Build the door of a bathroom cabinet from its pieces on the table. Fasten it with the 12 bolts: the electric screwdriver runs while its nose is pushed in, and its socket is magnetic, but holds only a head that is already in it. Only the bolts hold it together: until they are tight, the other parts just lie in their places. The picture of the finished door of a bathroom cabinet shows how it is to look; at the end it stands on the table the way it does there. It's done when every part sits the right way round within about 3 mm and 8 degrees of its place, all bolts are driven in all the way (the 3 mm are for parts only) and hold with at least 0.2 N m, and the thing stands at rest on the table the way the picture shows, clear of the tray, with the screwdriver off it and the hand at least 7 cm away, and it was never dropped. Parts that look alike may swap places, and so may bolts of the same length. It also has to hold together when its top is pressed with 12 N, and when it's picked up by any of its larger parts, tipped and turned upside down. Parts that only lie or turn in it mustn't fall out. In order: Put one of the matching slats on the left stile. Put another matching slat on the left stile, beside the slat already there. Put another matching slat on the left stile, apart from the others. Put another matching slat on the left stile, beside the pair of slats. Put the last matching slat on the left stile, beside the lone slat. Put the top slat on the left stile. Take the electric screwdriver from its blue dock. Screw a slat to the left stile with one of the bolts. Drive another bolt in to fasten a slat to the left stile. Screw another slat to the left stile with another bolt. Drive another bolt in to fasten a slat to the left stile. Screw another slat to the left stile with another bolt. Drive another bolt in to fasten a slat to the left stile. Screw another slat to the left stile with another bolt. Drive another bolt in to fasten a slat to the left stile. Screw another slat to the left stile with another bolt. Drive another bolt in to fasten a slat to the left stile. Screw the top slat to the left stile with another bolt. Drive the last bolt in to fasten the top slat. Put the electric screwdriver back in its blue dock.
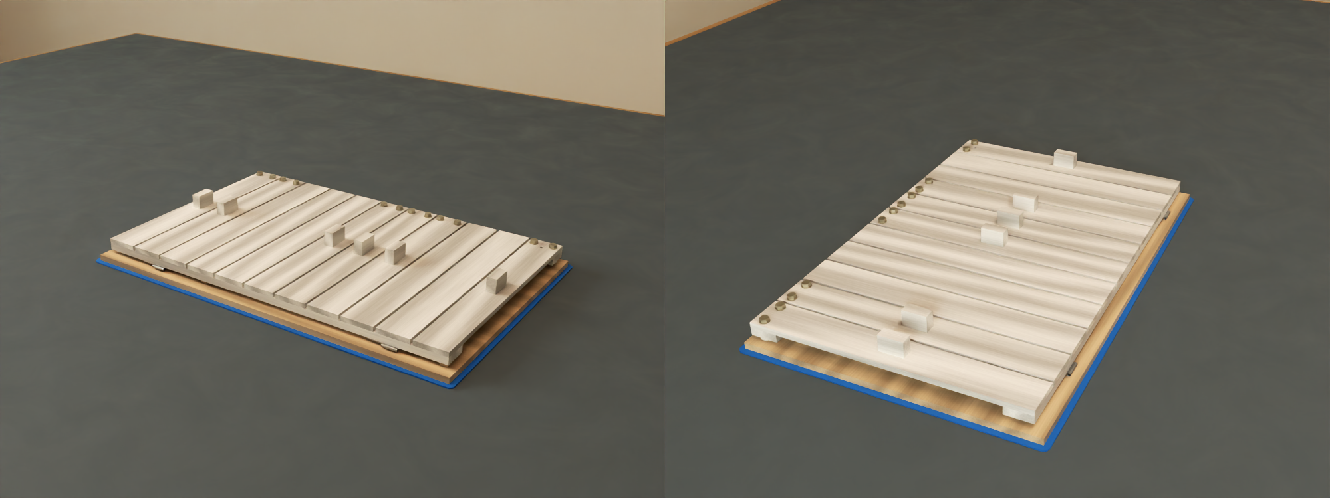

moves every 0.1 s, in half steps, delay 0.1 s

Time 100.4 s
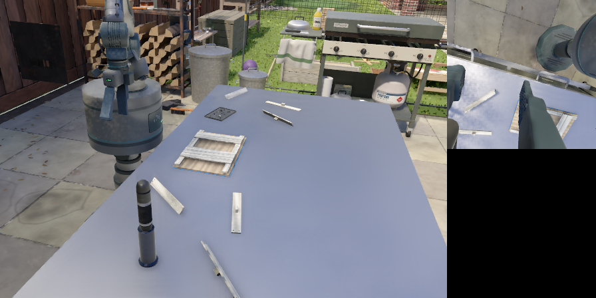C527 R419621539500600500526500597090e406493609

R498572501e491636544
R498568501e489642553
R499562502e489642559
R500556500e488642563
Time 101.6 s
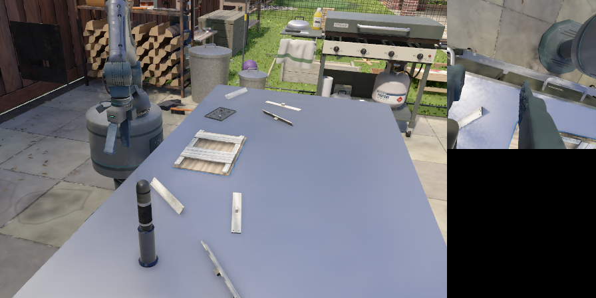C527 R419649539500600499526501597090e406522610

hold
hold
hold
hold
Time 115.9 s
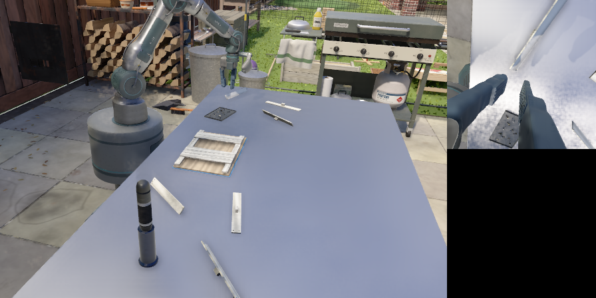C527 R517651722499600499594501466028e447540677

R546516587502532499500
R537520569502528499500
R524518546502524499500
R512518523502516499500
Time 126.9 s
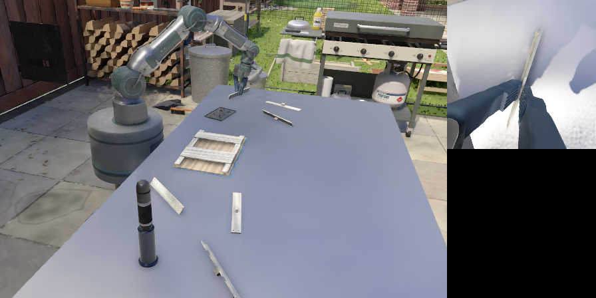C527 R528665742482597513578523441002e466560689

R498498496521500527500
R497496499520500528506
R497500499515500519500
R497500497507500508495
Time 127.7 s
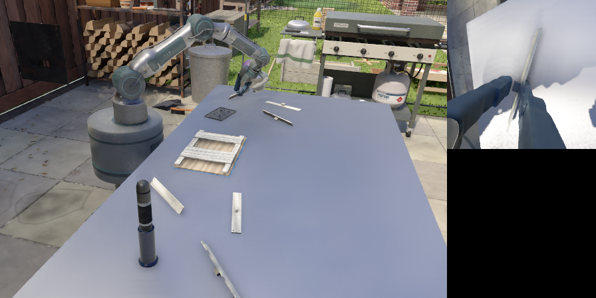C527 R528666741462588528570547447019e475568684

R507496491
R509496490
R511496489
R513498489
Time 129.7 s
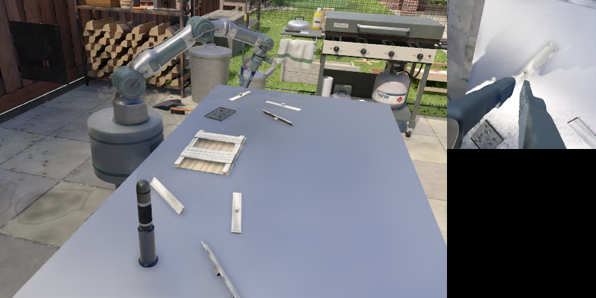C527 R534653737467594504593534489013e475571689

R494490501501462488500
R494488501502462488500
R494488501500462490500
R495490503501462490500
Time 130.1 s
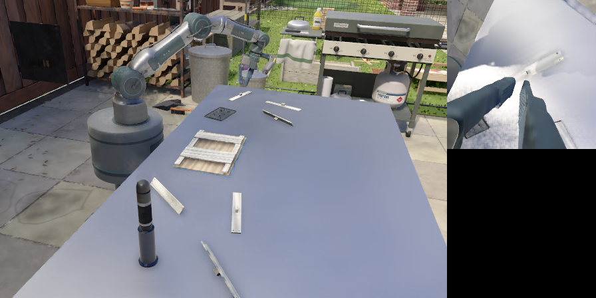C527 R533651737474597496595526515013e471568691

R495492502504462489500
R494492499505462489500
R494490499505462489500
R494492503503462490500
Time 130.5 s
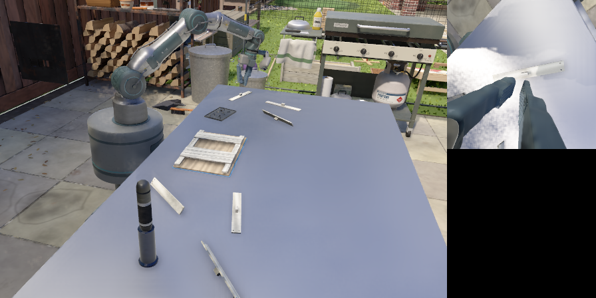C527 R532650738483598493589518542013e467563691

R496492502505462492500
R494494501507462490500
R494494501508462491500
R494494503508462491500
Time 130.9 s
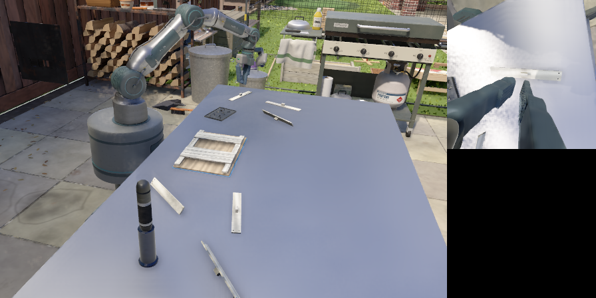C527 R532649738492599493575511565013e463558691

R497496503509462492500
R496496501509462492500
R494496502510462493500
R493496504508462494500
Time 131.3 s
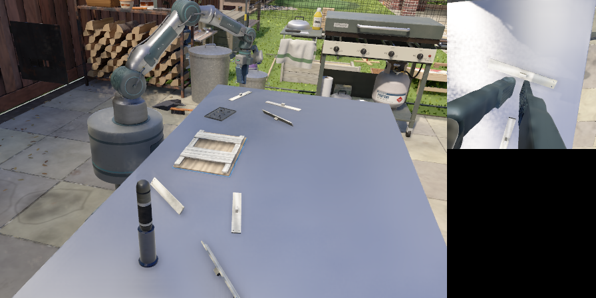C527 R531649739499600498555502584013e459554689

R493498504510462497500
R495498503512462496500
R496500500512462497500
R494500500511462496500
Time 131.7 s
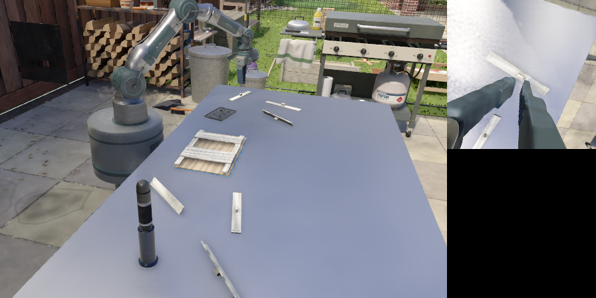C527 R531650740501600505530495595013e457551687

R494500502510462497500
R494498501512462499500
R496500501512462500500
R496502501512462500500
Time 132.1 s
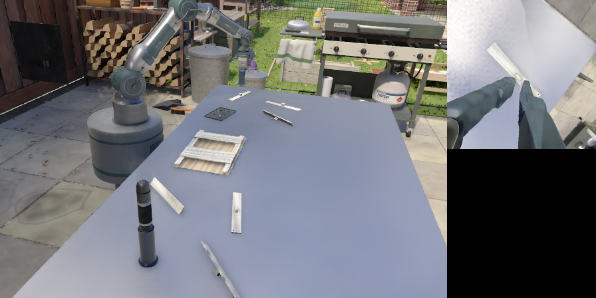C527 R530650741500599513502487599013e456549684

R496502502510462501500
R496502502510462502500
R496502504510462502500
R496502502512462503500
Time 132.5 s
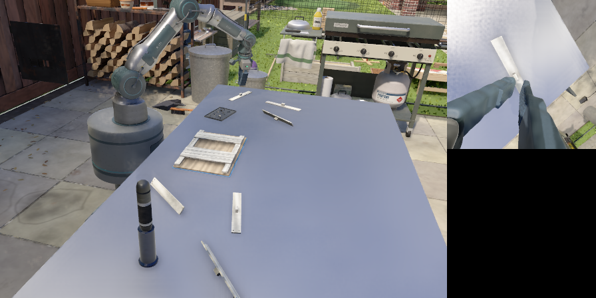C527 R530651741495598520476480595013e458549683

R496502501508472503500
hold
hold
hold
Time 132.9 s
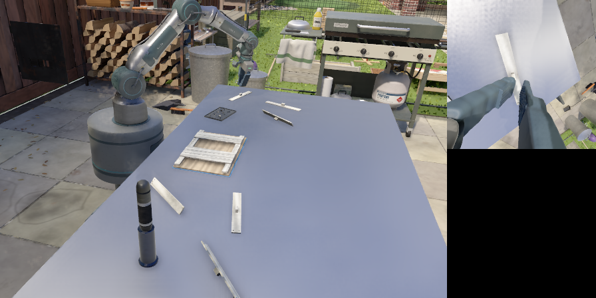C527 R529652742490597523461475589013e460551682

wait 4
R499498498502498500500
R498500500506484501500
R496504501507470504500
R496506501508464507500
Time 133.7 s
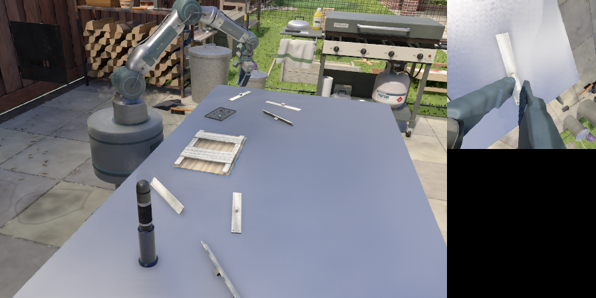C527 R529652742489596524458474587013e461552682

R494508500508462507500
R494510498508462506500
R496510500508464506500
R497512498508470507500
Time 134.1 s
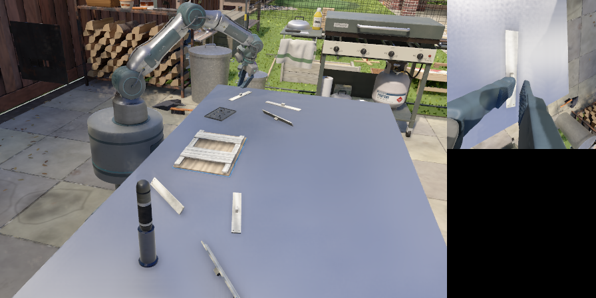C527 R529654742478594525438467571013e466557683

R497514501506476506500
R497514501502484504500
R497514500502490501500
hold
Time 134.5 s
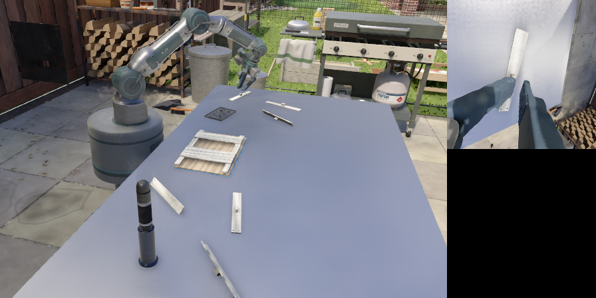C527 R528658742470592524428462557013e470562685

R497500498502498501500
hold
R498498499500500500500
hold
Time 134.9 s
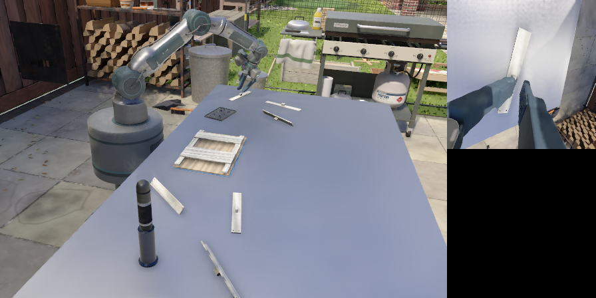C527 R528659742469592524427461555013e471563685

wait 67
R496498499
R496506499
R494514498500498500500
R495522496
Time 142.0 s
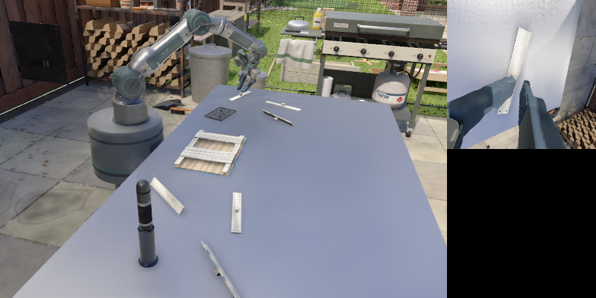C527 R528659742469592524427461556013e471563685

R498522496
R500518497
R498514499
R498510499
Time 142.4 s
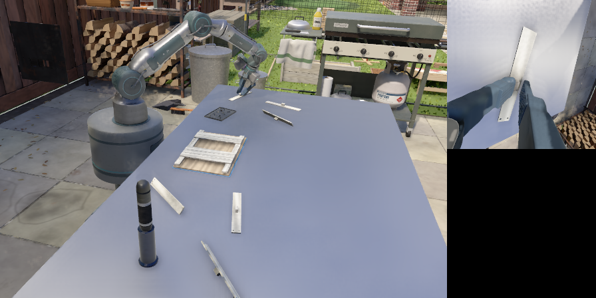C527 R528664742469592523426461555013e472565686

R498506499
hold
hold
R497498497498500499493
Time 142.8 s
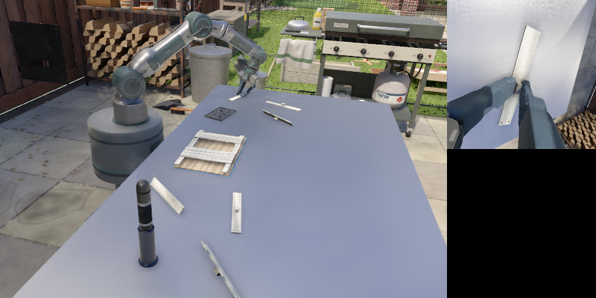C527 R528666742469592523426461555013e473566686

hold
R496496499500500500500
R497496500
hold
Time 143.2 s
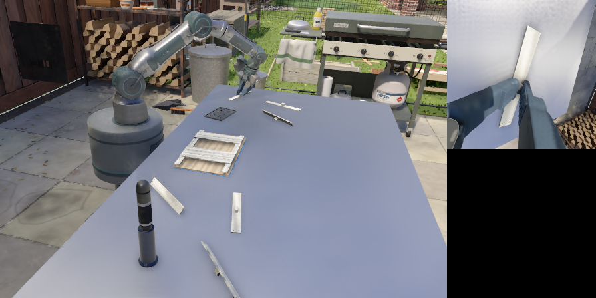C527 R528666742469592523426461555006e472566686

hold
R498498499500500500497
hold
hold
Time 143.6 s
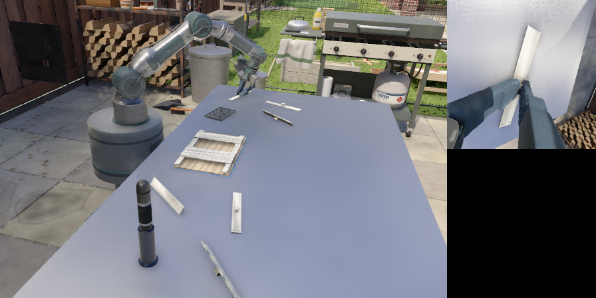C527 R528666742469592523426461555006e472566686

hold
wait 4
R497488497
R497478495500496500500
R496462483500488500500
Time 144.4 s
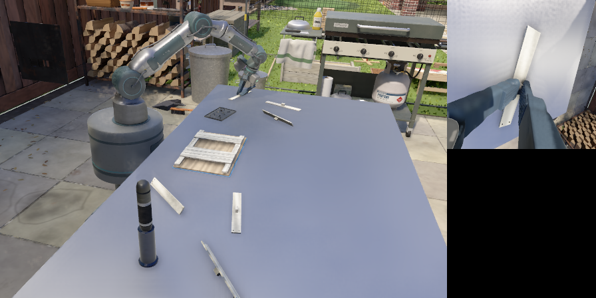C527 R528665742469592523426461555005e472566686

R493454468500478500500
R488452450501470501500
R485460432501464501500
R481470414500462503500
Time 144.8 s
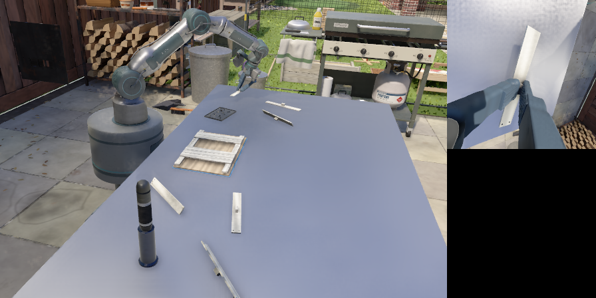C527 R526657734465592518418460542005e471562683

R476476398500460503500
R475482388500462503500
R476482388499462503500
R477484388499464503500
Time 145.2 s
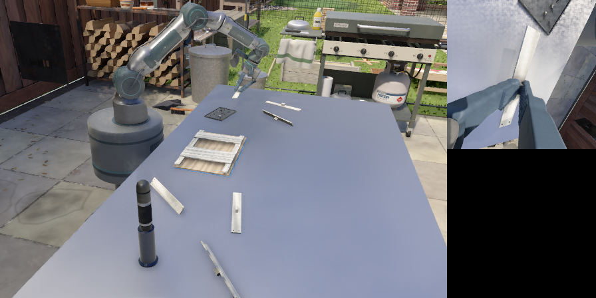C527 R522653714460591509410459518005e468556676

R478484387499464503500
R479486386499466503500
R480484387499466503500
R477484388497466503500
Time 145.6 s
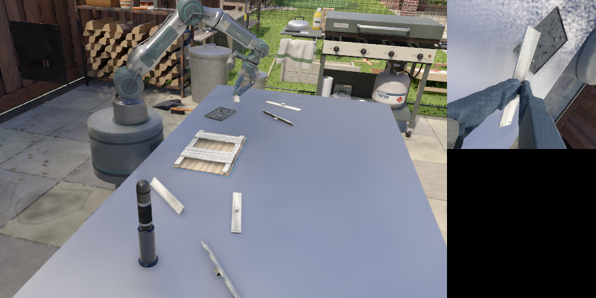C527 R518650691458591499409458495005e465550668

R473486387496468501500
R473490386498468500500
R478492383498468502500
R482494386498468502500
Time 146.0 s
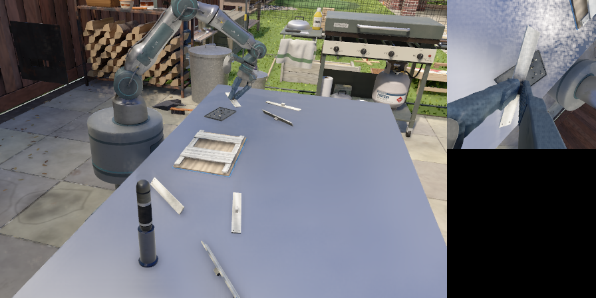C527 R514648668459590489413457475005e460544660

R486498389496468502500
R484500388496468502500
R480502386498468502500
R479502383498468502500
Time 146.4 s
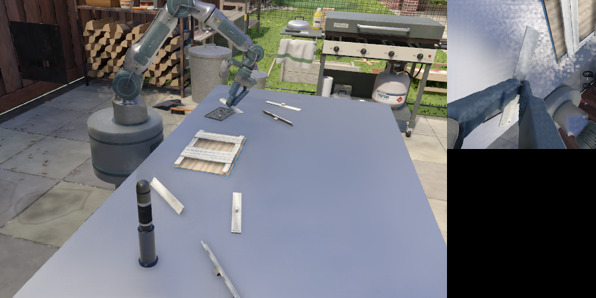C527 R511648646461590479421456457005e456540653

R479500383498466501500
R481502387496466501500
R481504392496466500500
R478506393497464501500
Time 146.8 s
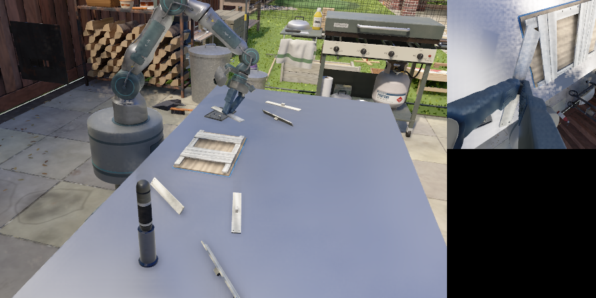C527 R507649622466589470434455440005e452537645

R476502390497462501500
R475504391496462500500
R477508396496462499500
R480512407497462500500
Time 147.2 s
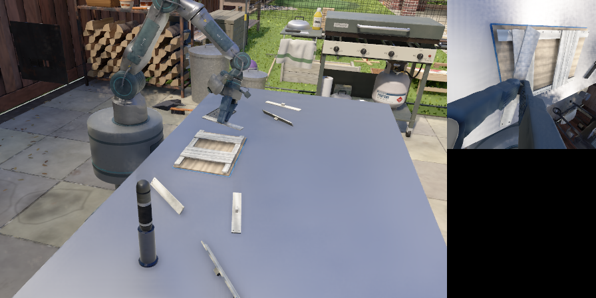C527 R502651600474589462452454426005e446534639

R482514416497462500500
R486518433496466499500
R491520452496470498500
R495520474497480500500
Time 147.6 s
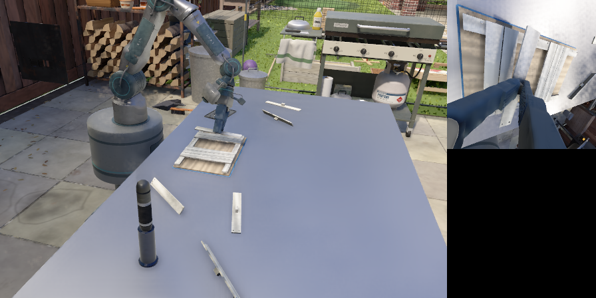C527 R499654584484588455472453417005e442533634

R498520489497488499500
R498514497
R497504499500498500500
hold
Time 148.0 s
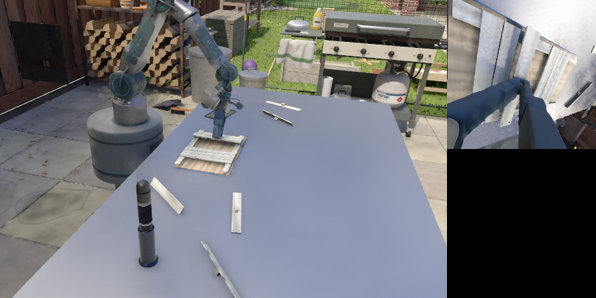C527 R498658582488587453478452415005e443534632

hold
hold
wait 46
R498502501499500498500
R497506499497500499500
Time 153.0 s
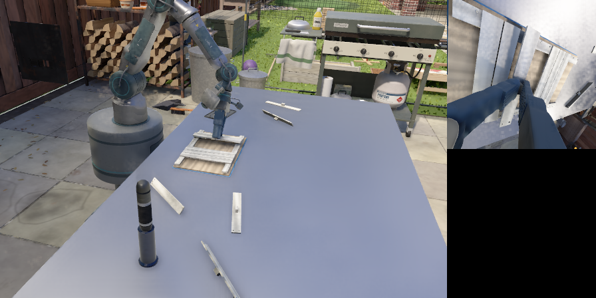C527 R498658582488588453478452415005e443534632

R497512499496500500500
R497514499496500500500
R497512499496498500500
R497510499
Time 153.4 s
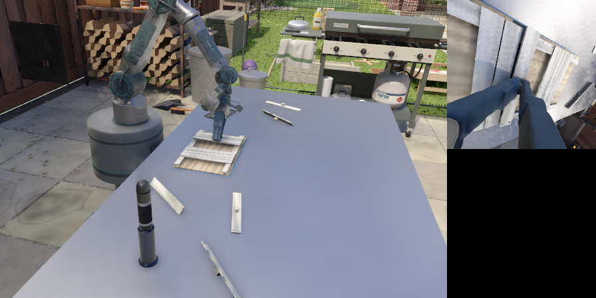C527 R498661581488586451478450416005e445534632

R497508502
R497506502
R497504502
hold
R497506502
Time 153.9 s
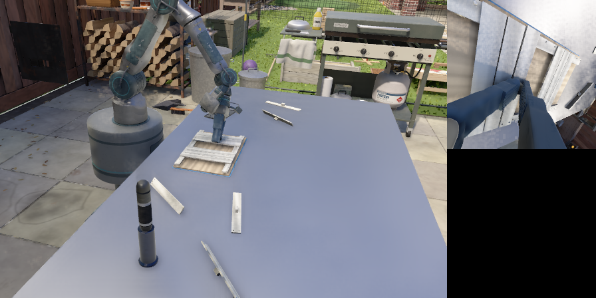C527 R498662581488586450479449417005e446535632

hold
hold
hold
hold
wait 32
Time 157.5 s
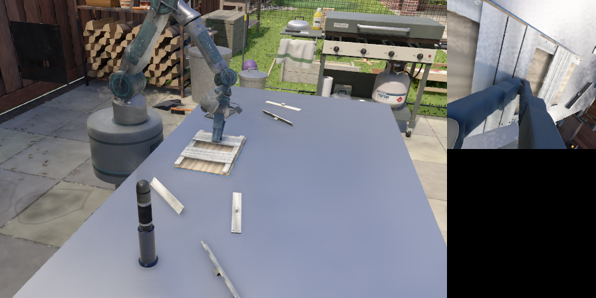C527 R498662581488586450479448417005e446535632

hold
hold
hold
hold
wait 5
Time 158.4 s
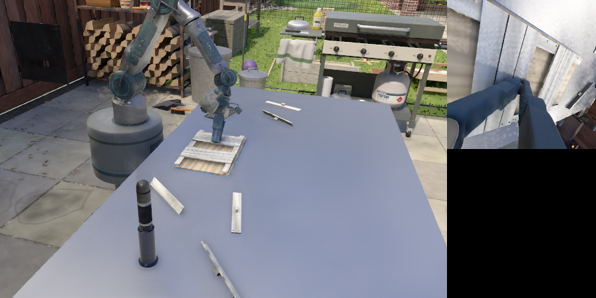C527 R498663581488586450479449417005e446535632

hold
R497500502
R495500503
R495502503
hold
R495504503
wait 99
R495504503500502500505
R495504503500502500504
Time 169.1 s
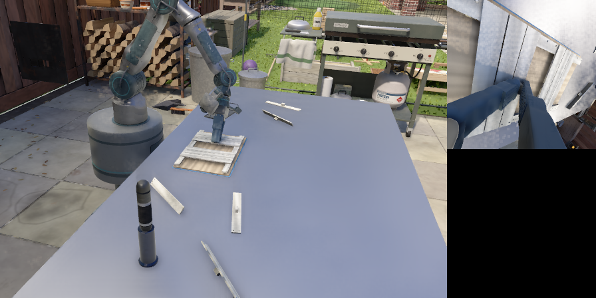C527 R498663581488586450479449417005e446535632

hold
R497504502
R496500500
R496492498
